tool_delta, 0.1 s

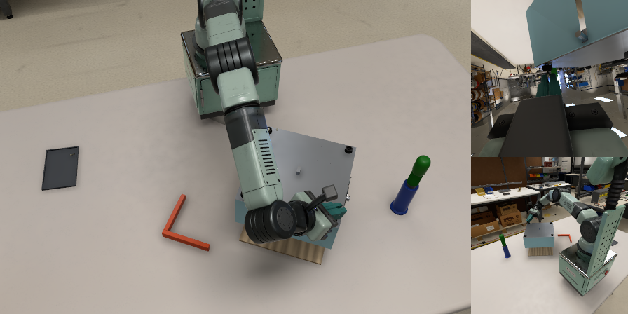R 227 857 526, 71 54 44, -52 -1 85, 5. Camera 1085, 0 78 62, 100 0 0

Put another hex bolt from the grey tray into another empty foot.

R500500501500500500496
